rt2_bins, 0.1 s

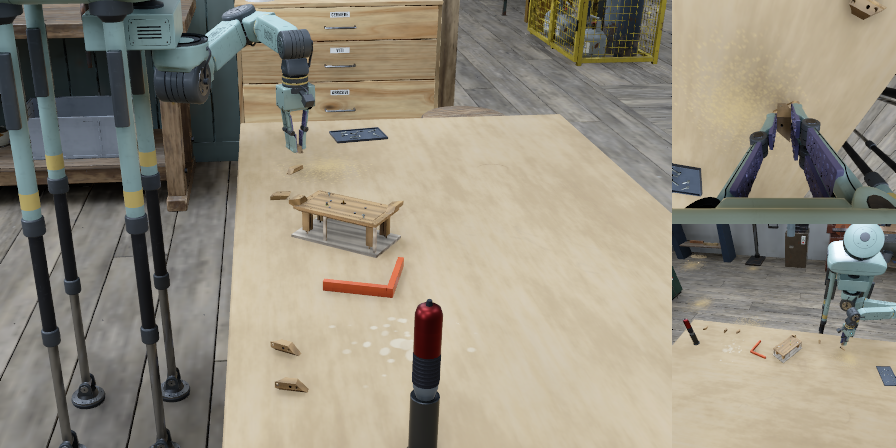R 496 -10 81, 0 0 -100, -92 -38 -1, 17. Base. Camera 429 -2030 760, 7 91 -41, 100 -8 0

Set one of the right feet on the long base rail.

0 130 111 131 128 128 114 255 128 128 128
